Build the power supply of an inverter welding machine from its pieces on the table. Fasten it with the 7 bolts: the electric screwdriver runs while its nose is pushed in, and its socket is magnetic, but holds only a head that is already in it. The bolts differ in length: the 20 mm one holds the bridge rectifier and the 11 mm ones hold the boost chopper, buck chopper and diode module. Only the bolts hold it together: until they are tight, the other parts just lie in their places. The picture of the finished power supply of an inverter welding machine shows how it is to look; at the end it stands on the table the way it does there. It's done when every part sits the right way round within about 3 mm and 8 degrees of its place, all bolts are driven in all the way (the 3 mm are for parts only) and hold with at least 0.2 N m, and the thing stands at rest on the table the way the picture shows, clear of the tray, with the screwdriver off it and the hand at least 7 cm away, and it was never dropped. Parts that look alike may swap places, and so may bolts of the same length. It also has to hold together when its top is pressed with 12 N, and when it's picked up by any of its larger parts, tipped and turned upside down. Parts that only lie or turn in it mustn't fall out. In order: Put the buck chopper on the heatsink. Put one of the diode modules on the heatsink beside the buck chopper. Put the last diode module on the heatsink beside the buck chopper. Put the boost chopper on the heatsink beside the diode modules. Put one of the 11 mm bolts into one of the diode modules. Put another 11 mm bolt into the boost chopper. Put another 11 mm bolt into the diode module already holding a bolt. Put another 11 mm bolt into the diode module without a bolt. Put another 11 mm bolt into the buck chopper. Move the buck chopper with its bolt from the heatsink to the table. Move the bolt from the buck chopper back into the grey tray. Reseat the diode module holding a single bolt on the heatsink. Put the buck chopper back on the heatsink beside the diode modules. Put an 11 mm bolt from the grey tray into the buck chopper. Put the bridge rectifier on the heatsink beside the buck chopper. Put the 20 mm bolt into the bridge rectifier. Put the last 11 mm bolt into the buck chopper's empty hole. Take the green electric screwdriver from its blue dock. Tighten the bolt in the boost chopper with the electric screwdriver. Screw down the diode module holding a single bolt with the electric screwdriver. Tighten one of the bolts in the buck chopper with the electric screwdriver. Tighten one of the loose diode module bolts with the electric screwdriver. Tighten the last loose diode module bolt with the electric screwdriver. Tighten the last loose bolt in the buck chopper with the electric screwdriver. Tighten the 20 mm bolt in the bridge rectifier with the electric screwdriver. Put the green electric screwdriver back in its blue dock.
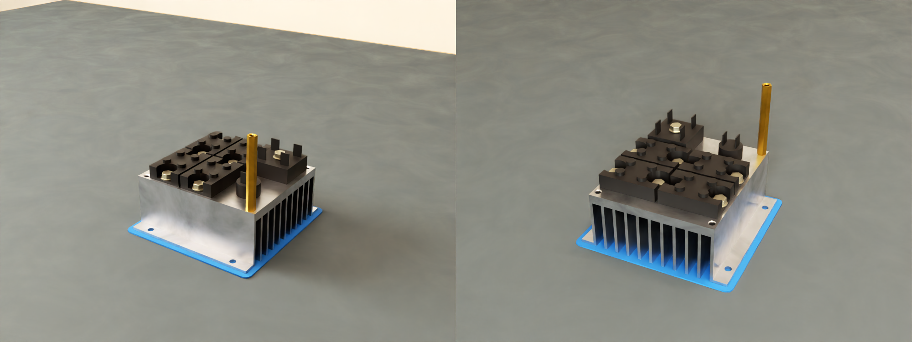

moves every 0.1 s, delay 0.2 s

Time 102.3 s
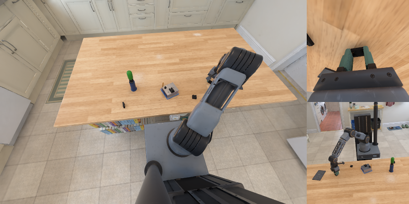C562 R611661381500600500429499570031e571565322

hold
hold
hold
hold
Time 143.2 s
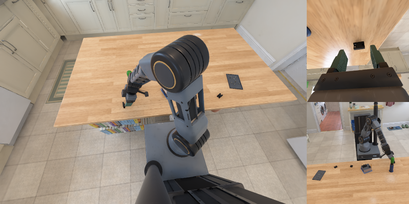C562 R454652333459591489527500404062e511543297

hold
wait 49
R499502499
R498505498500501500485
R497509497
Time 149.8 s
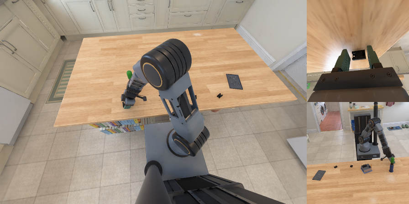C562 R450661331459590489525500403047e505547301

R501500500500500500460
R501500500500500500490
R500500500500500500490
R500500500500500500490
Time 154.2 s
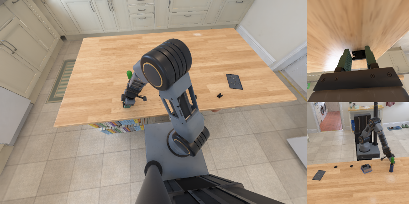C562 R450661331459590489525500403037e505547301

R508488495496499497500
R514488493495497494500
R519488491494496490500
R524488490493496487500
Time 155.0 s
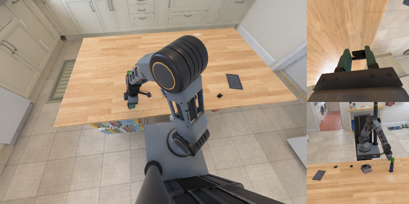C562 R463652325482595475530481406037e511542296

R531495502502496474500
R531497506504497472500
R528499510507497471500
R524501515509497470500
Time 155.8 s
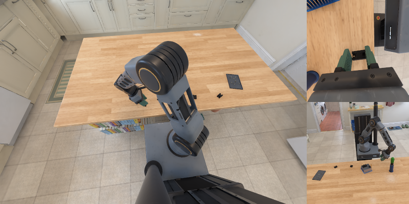C562 R485650331557581491520475405037e503547298

R496512523520491477500
R496512520517492482500
R498512513512494488500
R499512507507497493500
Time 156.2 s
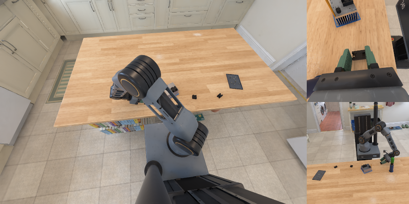C562 R485654341583553518525493403037e488559303

R500510503504499497500
R500507501
R500504500500499500500
R499502500
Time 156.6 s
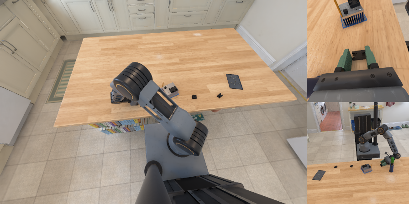C562 R485659344587543526528500404037e482567305

R499503500
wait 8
R500503500500500501515
R500503500500500501513
hold
hold
hold
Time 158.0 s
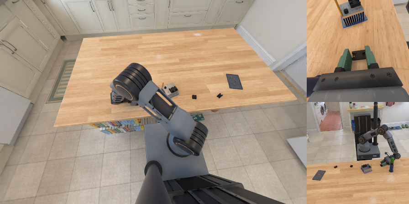C562 R484659344587542527529500404037e481568305

hold
hold
hold
hold
hold
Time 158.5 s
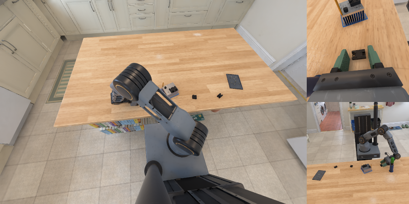C562 R484660344586543526529500404050e481568305

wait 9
R499499500
R498497499
R497493498499500501500
R497490497498501501500
R499488495495501504495
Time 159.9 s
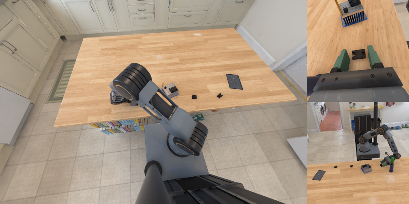C562 R484659344586543526529500404050e481568305

R501488491491501508500
R506489487487502513500
R511492483484503518505
R515494481483503523514
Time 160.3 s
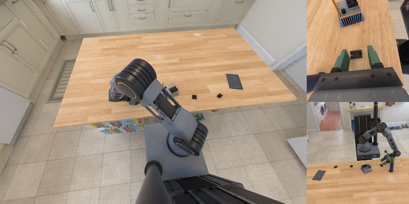C562 R484654341582553521528493404046e485562303

R516495482483504527500
R512496488486505528500
R507498497491506529500
R500500507495506530494
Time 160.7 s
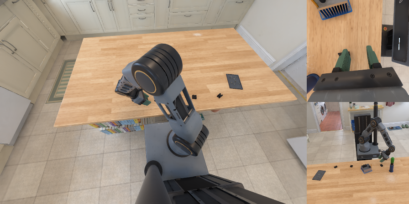C562 R490652333559581501528480406046e500548298

R494501517499505529500
R489501521503504525500
R487502520505502520500
R488502516505501515500
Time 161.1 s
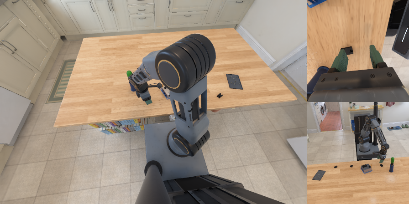C562 R489652338520598493528488405059e514541296

R492501512504500510500
R496500507503500505500
hold
hold
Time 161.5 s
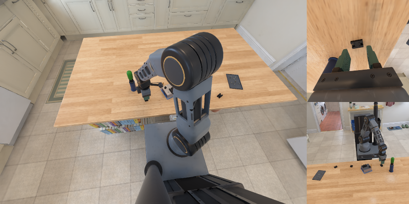C562 R485652344500600500528500404045e517541296

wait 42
R500501500
R500503500500500500485
R500507500
R501511500
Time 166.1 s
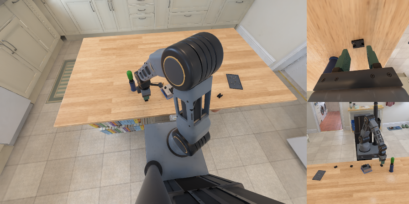C562 R484653344500600500528500404045e517541297

R501514500
R500514500
R500512500499499500500
R500510500
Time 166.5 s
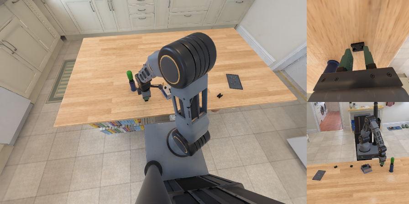C562 R484658344500600500528500404030e515542299

R500508500
R500506500
R500503500
hold
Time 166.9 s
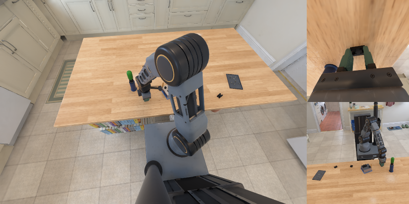C562 R484662344500600499529499404030e513544302

R500501500500500500470
hold
hold
hold
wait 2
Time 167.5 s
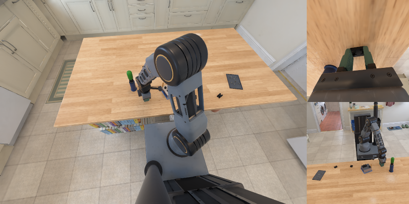C562 R484662344500600500529500404029e513544303

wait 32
R500498500
R501495500
R503489499
R505483497501499501500
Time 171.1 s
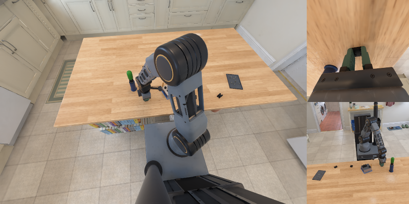C562 R484662344500600499529499404020e513544303

R511477493501497501500
R517473490501495501500
R525471489502494501500
R531470489503493501500
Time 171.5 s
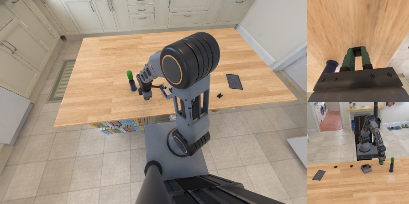C562 R487655343499600501531501405020e518541297

R537475494503495500500
R541481502502498499500
R544489513500501498500
R544495521498502498500
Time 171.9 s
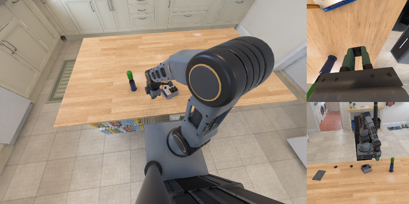C562 R499643339497600505539505408020e529535282

R538501530497500498500
R531503536498498498500
R524508539498497498500
R517511538499495498500
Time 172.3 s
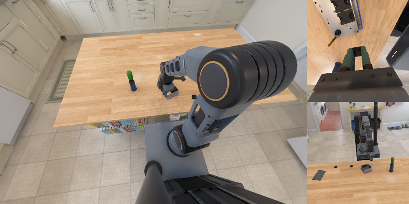C562 R517640347498600503539503408020e532535283

R511513531499495499500
R507512522500496500500
R504511512
R502509505
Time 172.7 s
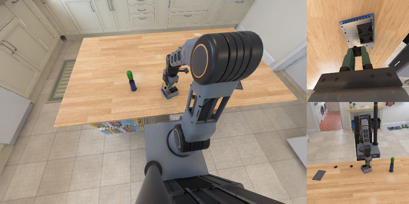C562 R525644362500600500544500410020e532539298

R501506501
R500504500
R500503500
hold
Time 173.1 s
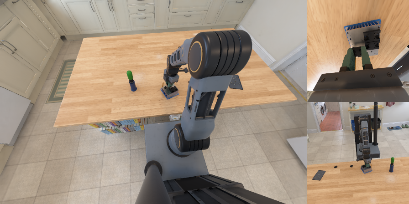C562 R526648365500600501546500411020e532541302

hold
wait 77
R500501500
R501502500500500499500
R501504500
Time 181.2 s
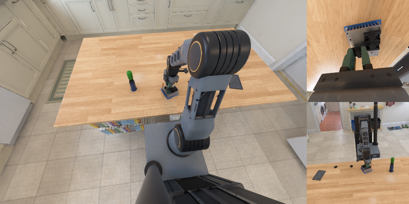C562 R526649365500600501546501411020e532541303

R500506501
R500506501
R500505500
R500504500
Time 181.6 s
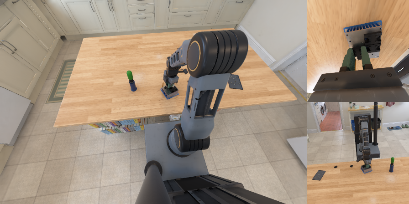C562 R526651365501600500546500411020e532541304

R500504500
hold
R500502500
hold
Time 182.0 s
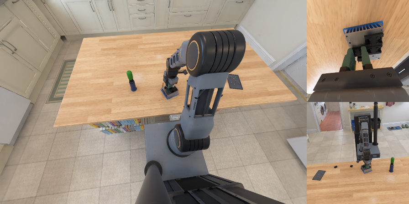C562 R526652365501600500546500411020e532542305

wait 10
R500500500
R500499500500500500514
R500499501500500500508
hold
R500500500
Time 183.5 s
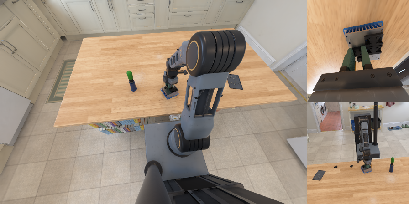C562 R526652365501600500546500411020e532542305

hold
hold
hold
hold
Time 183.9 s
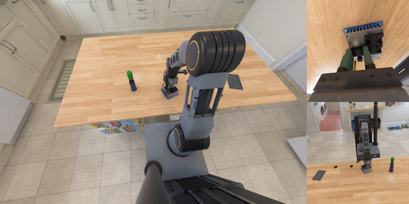C562 R526652365501600500546500411028e532542305

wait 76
R500498500
R500495500
R503491499500501500500
R508487499500503500517
R518484497501508500500
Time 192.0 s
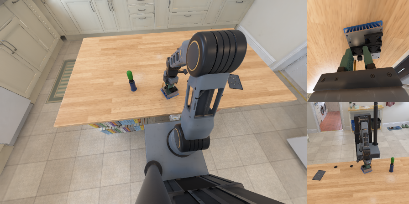C562 R526651365501600500546500411028e532542305

R529483496501513500500
R540485494501518500500
R547487494501522500500
R553490493501524500500
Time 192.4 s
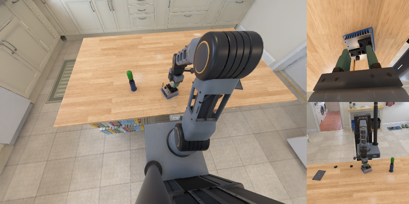C562 R536644364501600502533501405045e535539299

R556493492500525500500
R557496491500525500500
R557499491500525500500
R557500491500525500500
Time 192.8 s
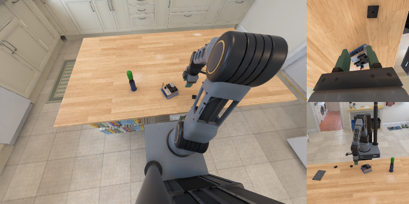C562 R558640361501600502497502400045e541538295

R557501492500525500500
R556502493500524499500
R555503494500523499500
R554507493500522500500
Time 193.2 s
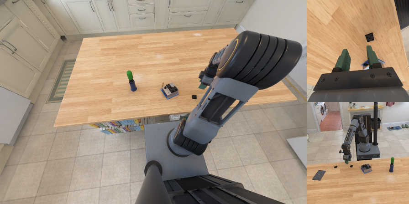C562 R582640357500600502462502408045e549539296

R554511492499521500500
R551516493499519500500
R546519495499517501500
R538519496500514501500
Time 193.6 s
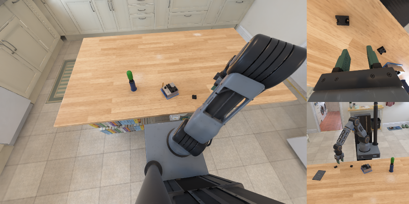C562 R605643354501600501435501424045e559543299

R527517497500510500500
R515512497500505499500
R507507498500502499500
R502503500
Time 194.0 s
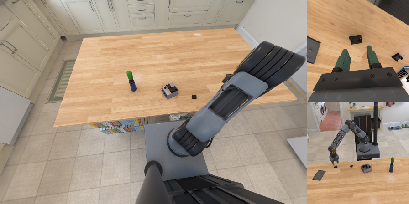C562 R620651352499600501422500437045e570550304

hold
hold
hold
hold
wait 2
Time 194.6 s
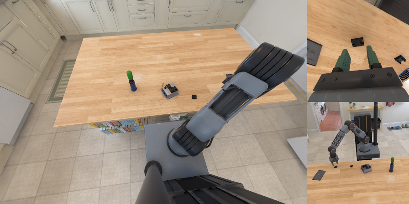C562 R620652352500600501422500438045e571551304

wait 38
R500501500
R500504500
R500507500500500500485
R500510500
R500513500
R500514499
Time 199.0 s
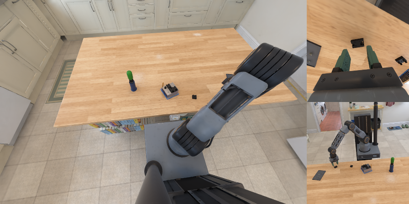C562 R621654352500600501422500438045e572552305

R500513499
R500511500
R500508500
R500505500
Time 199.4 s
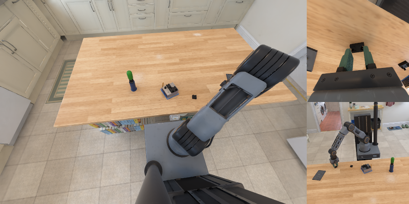C562 R621660351500600501422500438030e574554306

R500504500
R500503500
hold
hold
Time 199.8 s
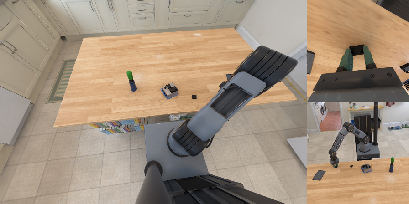C562 R621662351500600501422500438030e575555307

R500500500500500500470
hold
hold
hold
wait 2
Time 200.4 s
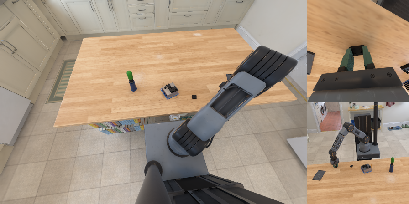C562 R621662351500600501422501438022e575555307

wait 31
R500499500
R499496500
R498491500500501500500
R495486501500503500500
R489480502501508500500
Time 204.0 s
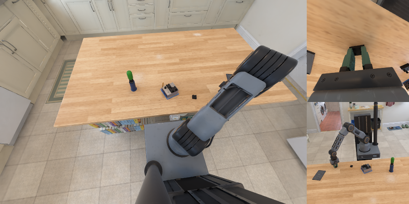C562 R620662351500600501422501438020e575555307

R482474503501514499500
R475469505502520499500
R468467508503525499500
R463469509503529499500
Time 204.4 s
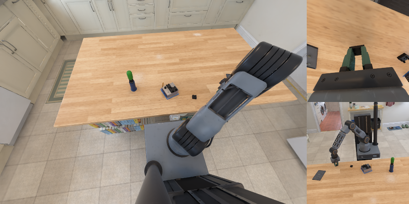C562 R616653352501600502415502448020e569550304

R460473509503530500500
R457480508503530501500
R455487508503529502500
R451493508502528503500
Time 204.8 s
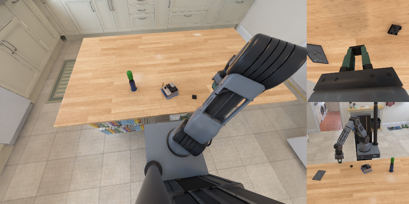C562 R601640356504600505401505486020e557542298

R449497509500526504500
R447500509500526504500
R447502509500526504500
R447503510500525503500
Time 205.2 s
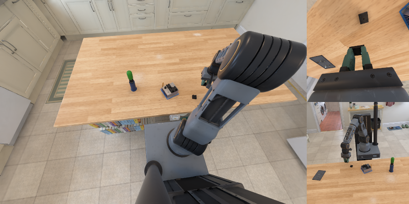C562 R580636359503600506404501527020e547538294

R448505510499525503500
R449508509498525503500
R450511509497525503500
R455513509497523502500
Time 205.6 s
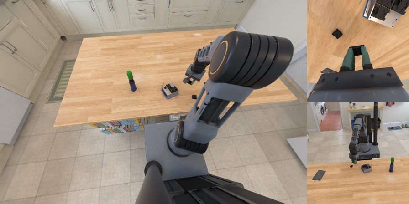C562 R558638363501600505421498561020e541537294

R461515508498520501500
R470515506499515501500
R480514505499510501500
R490511504499505501500
